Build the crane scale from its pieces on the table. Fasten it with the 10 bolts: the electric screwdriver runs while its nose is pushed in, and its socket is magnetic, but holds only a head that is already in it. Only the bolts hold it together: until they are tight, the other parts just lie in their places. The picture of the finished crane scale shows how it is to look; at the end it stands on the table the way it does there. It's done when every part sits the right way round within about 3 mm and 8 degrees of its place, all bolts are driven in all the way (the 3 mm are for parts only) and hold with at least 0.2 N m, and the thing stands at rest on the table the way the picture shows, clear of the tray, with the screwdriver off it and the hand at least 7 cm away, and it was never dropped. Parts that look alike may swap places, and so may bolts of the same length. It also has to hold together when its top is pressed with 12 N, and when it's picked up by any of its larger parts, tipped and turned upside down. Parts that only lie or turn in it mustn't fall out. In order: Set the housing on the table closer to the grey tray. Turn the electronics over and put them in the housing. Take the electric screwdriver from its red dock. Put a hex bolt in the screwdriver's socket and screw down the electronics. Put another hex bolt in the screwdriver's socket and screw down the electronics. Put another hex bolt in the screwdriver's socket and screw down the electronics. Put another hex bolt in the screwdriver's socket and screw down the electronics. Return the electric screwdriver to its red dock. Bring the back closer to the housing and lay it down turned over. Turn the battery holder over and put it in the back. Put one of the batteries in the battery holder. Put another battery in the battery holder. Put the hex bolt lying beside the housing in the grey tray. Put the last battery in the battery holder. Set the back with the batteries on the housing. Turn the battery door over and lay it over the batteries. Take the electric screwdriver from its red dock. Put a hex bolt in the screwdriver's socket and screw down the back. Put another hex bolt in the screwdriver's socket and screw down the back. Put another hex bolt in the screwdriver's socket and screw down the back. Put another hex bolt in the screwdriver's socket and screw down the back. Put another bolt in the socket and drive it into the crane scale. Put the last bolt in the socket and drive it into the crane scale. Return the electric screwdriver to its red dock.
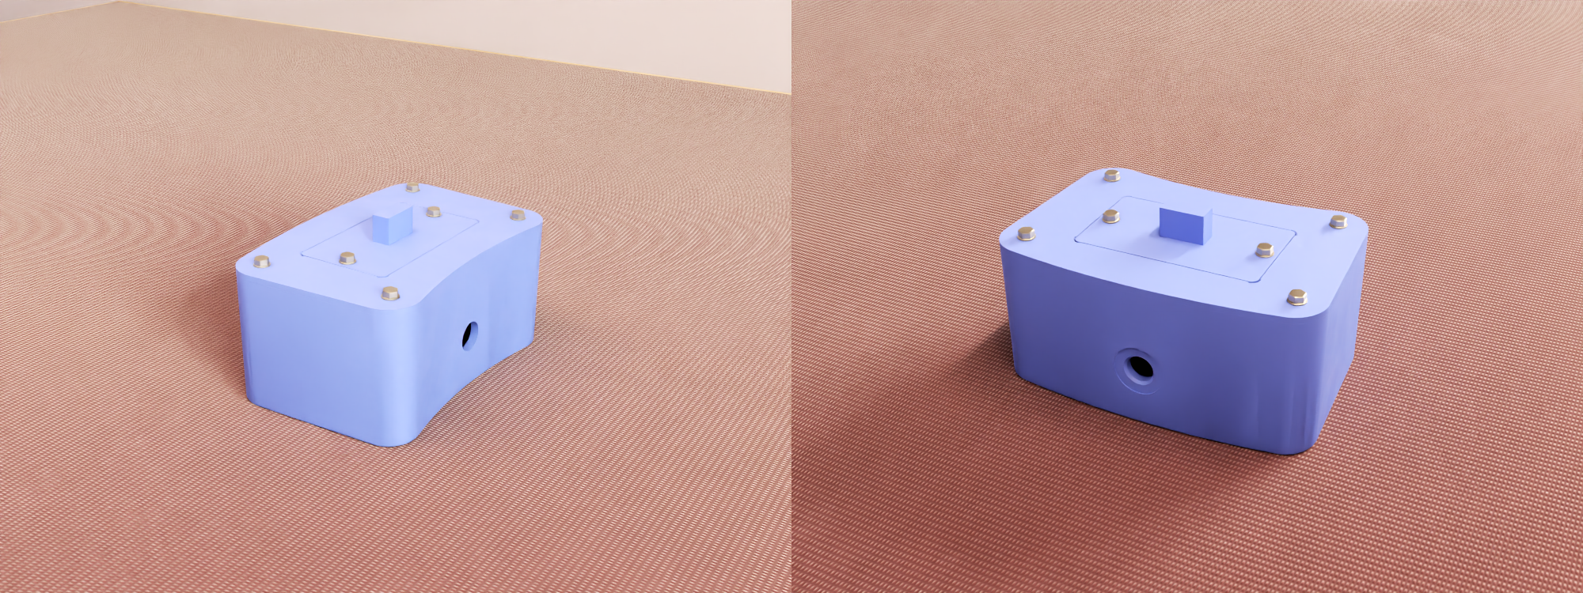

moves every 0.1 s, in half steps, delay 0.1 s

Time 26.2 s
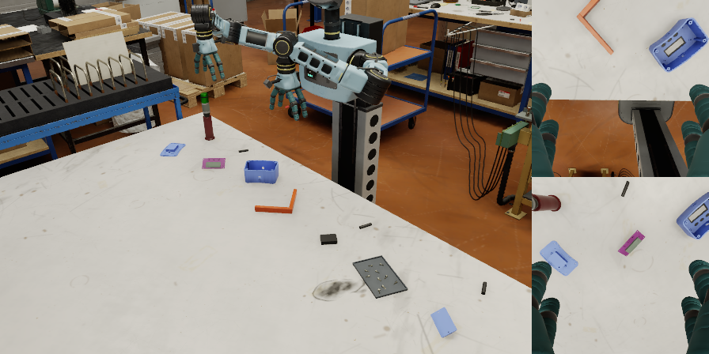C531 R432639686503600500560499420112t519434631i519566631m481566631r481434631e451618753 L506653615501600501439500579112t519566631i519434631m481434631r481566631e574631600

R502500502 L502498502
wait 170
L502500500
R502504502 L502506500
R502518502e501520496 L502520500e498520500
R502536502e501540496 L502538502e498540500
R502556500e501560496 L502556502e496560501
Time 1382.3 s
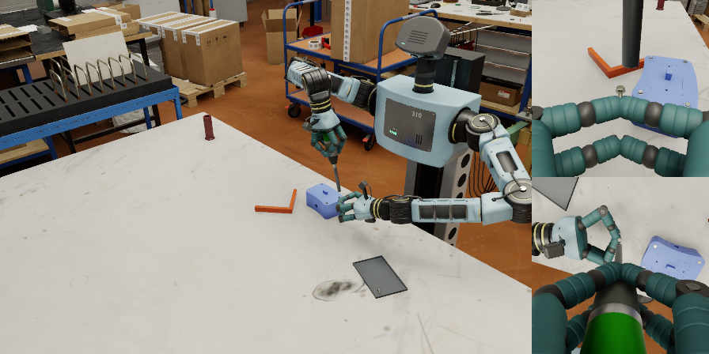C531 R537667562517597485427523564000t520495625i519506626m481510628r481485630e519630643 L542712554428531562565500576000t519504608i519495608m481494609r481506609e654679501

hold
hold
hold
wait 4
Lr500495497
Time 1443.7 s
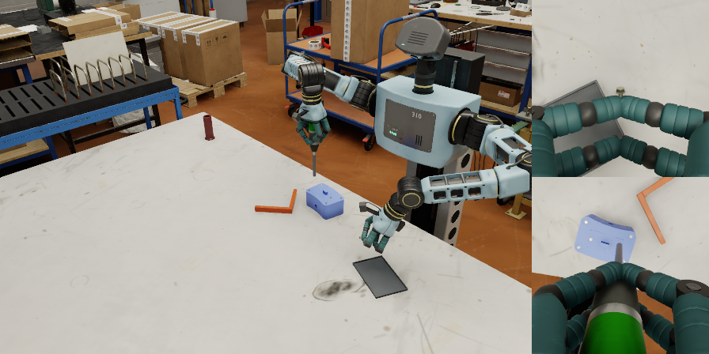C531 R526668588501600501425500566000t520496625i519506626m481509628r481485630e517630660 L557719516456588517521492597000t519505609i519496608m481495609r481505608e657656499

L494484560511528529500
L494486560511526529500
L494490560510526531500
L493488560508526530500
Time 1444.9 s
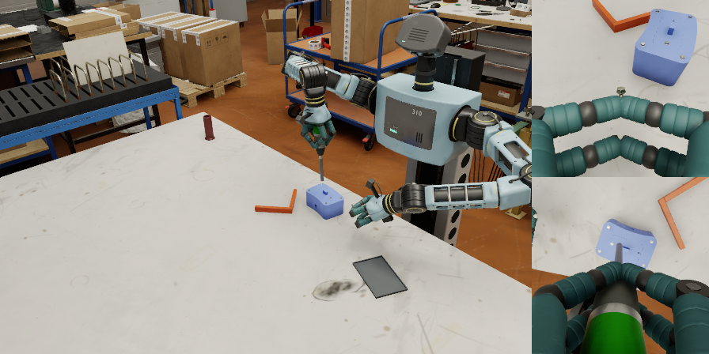C531 R530668579507600496425507566000t520496625i519506626m481509628r481485630e517628654 L552712545436555554564499577000t519504608i519496608m481495609r481506609e660666500

R530492439486500487500 L458498551522500525500
R529492443488500488500 L456500547520498524500r500495497
R526492448488500489500 L460500539518498522500t500497498i500504497m500506496r500494496
R517492465491500492500 L472500527i500505496
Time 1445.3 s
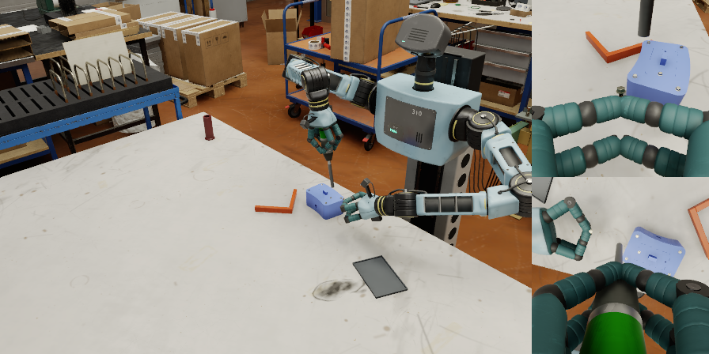C531 R535667568514599490426517565000t520496625i519506626m481509628r481485630e518629647 L545712553431540560566499576000t519505609i519496609m481494609r481506609e656674501

Lt500496497i500506496m500507495r500493495
L495498507503500505500i500506495m500508495
Lt500495496i500507494m500508494r500492494
Li500508494m500509494
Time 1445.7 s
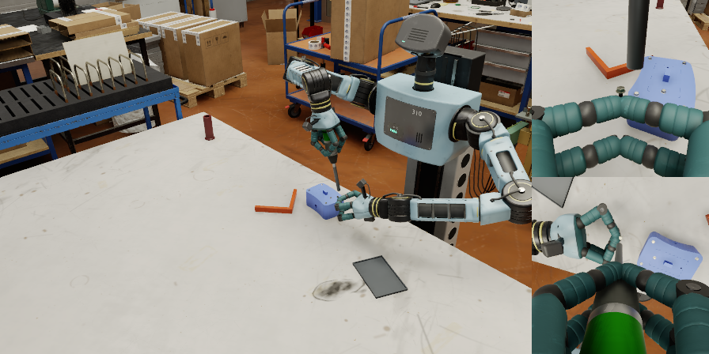C531 R537667564517598487427522564000t520496625i519506626m481509628r481485630e518629644 L541712556428532562565499576000t519505609i519496609m481494609r481506609e653680502

R502498502 Lm500509493r500491493
Lt500494496i500509493
L502500502
hold
Lm500510493
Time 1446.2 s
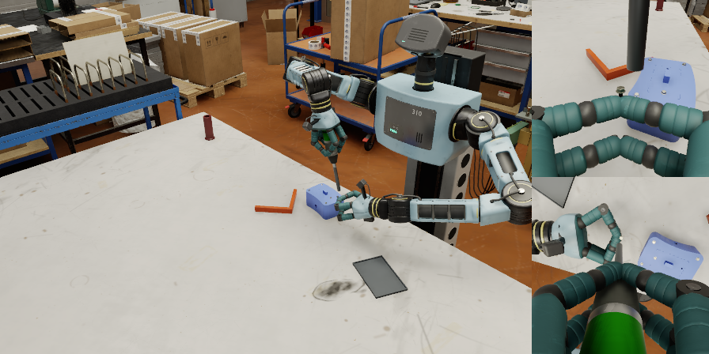C531 R537667564517598486427522564000t520496625i519506626m481509628r481485630e518630644 L541712556428531562565499576000t519504609i519496609m481495609r481505609e653680502

hold
hold
hold
Lr500490493
hold
hold
hold
Lt500494495
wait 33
L504496503
L509490508
L512486512
L510482512e504498499
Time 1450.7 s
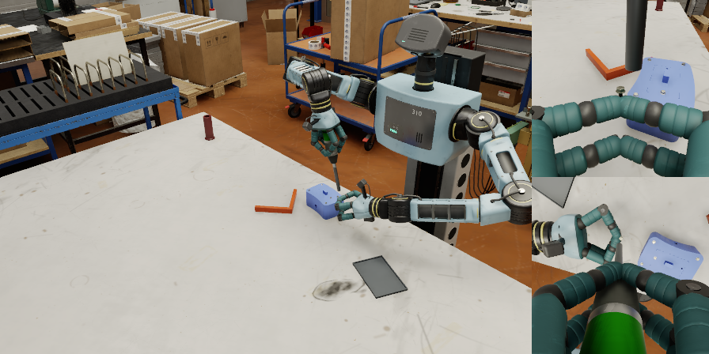C531 R537667564517598486427522564000t520496625i519506626m481509628r481485630e518630644 L542712556428531562565499576000t519504609i519496609m481495609r481505609e654680502

L504484509
L501488504
hold
L502496502
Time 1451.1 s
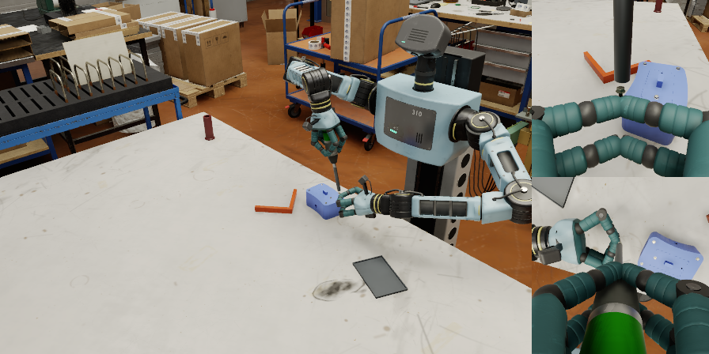C531 R537667564517598486427522564000t520496625i519506626m481509628r481485630e518630644 L543709557428531562565499576000t519504609i519496609m481495609r481505609e654680502

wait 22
R502498500
R502500500
R504504501
R504506503
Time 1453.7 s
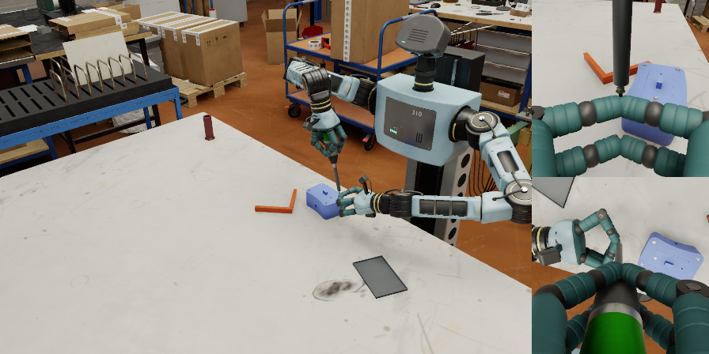C531 R537667563517598486427522564000t520496625i519506626m481509628r481485630e518630644 L543709557428531562565499576000t519504609i519496609m481495609r481505609e655680502

R502506502
R502504500
hold
R502502500
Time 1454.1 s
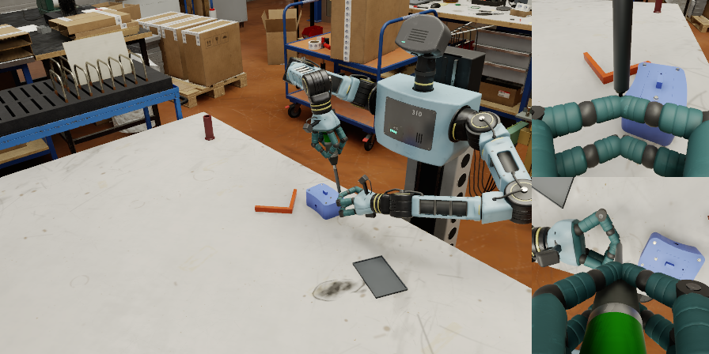C531 R537668563517598486427522564000t520496625i519506626m481509628r481485630e518630644 L543709557428531562565499576000t519504609i519496609m481495609r481505609e655680502

hold
hold
hold
hold
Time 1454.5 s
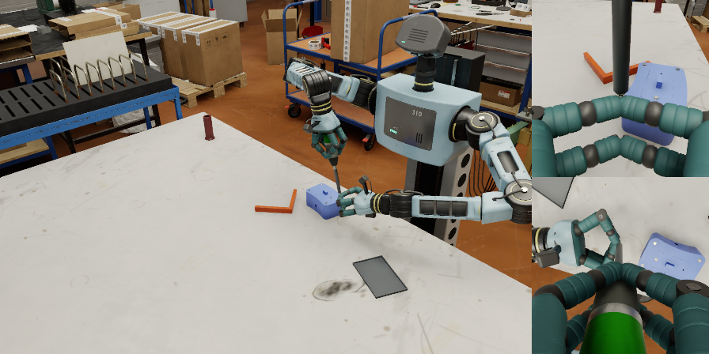C531 R537668563517598486427522564000t520496625i519506626m481509628r481485630e518630644 L543709557428531562565499576000t519504609i519496609m481495609r481505609e655680502

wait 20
R500500500
R500500500495482503500
R500500500493458507500
R502498502488436510500
R504498503486424511500
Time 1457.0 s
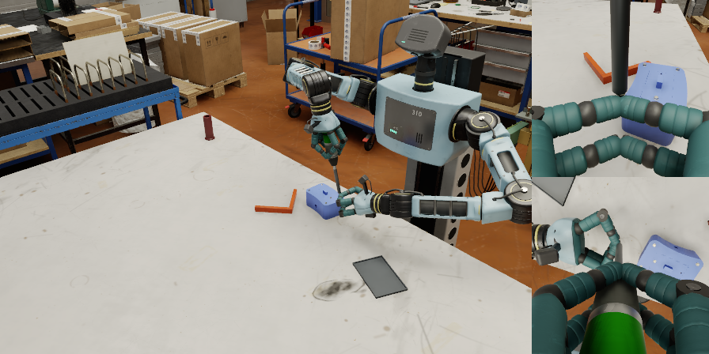C531 R537668563517598486424522561000t520496625i519506626m481509628r481485630e518631644 L543709557428531562565499576000t519504609i519496609m481495609r481505609e655680502

R503498505486420511500
R501500504486420511500e495510495
R501500504486420511500
R499498504486420511500
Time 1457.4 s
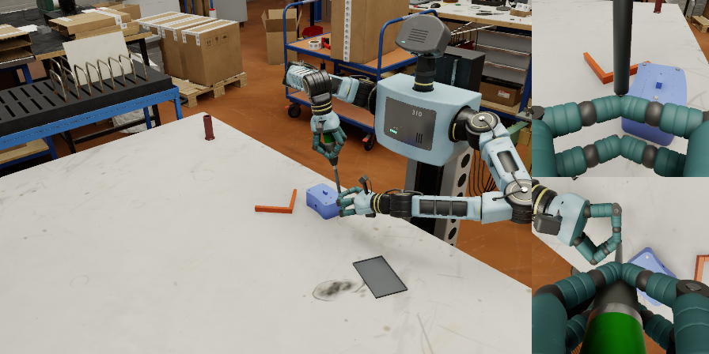C531 R537669563517598486404519518000t520496625i519506626m481509628r481485630e517633643 L543709557428531562565499576000t519505609i519496609m481495609r481505609e655680502

R500500502488420512500
R500498500488422512500
R500498498493456507500
R502498498500504498500
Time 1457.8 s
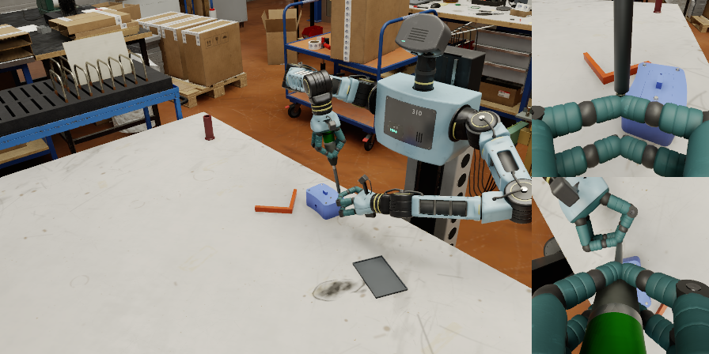C531 R536669564517598486403513479000t520496625i519506626m481509628r481485630e516635642 L543709557428531562565499576000t519505609i519496609m481495609r481505609e655679502

R504498501507546493500
R504498503512570490500e506486503
R504498503514578489500
R502498502514580489500
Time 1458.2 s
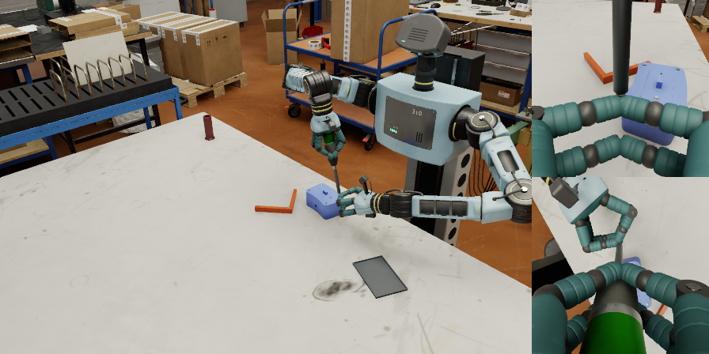C531 R536669563517598486402515485000t520496625i519506626m481509628r481485630e516635642 L543709557428531562565499576000t519505609i519496609m481495609r481505609e655679502

R501498504512580488500
R499500504512580488500
R501498504512580488500
R502498502512580488500e505484507
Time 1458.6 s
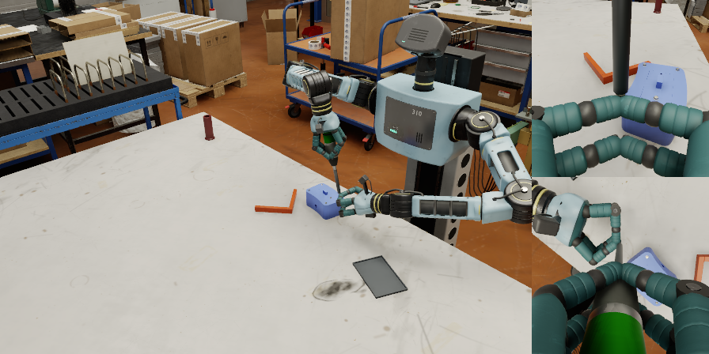C531 R537669563517598486407520530000t520496625i519506626m481509628r481485630e517633643 L543709557428531562565499576000t519505609i519496609m481495609r481505609e655679502

R502496502510562490500
R502496502505538495500
hold
hold
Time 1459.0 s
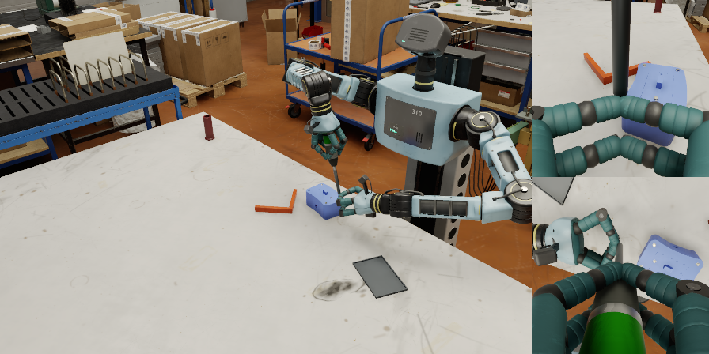C531 R537669563517598486425522562000t520496625i519506626m481509628r481485630e517630644 L543709557428531562565499576000t519505609i519495609m481495609r481505609e655679502

hold
hold
hold
hold
hold
hold
hold
hold
hold
hold
hold
hold
hold
hold
hold
hold
hold
hold
hold
hold
hold
hold
hold
hold
hold
hold
Lt500494496
hold
hold
Li500510492
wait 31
Li500510491
hold
hold
Lt500497498i500506496m500506496r500495496
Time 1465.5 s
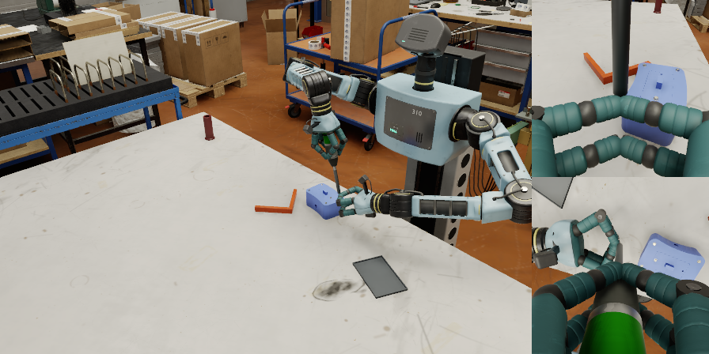C531 R537669563517598486426522564000t520496625i519506626m481509628r481485630e518630644 L543709557428531562565499576000t519504609i519495609m481495609r481505609e655679502

Lt500499500i500501500m500501500r500499500
Lt500502500i500498500m500498500r500502500
Lt500504500i500496500m500496500r500504500
Lt500507500i500493500m500494499r500505499
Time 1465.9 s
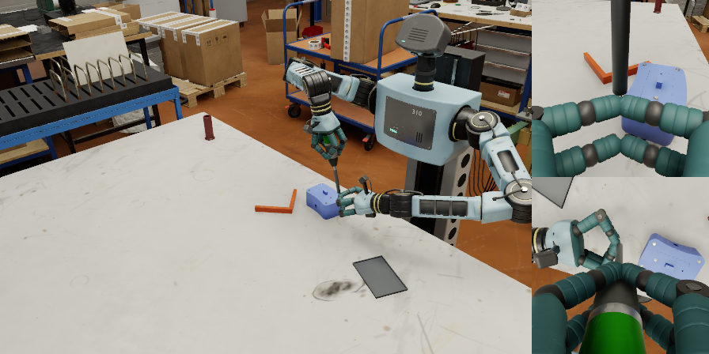C531 R537669563517598486426522564000t520496625i519506626m481509628r481485630e518630644 L543709557428531562565499576000t519506609i519494610m481493610r481507610e655679502

Lt500506500i500493500
Li500496500
hold
hold
hold
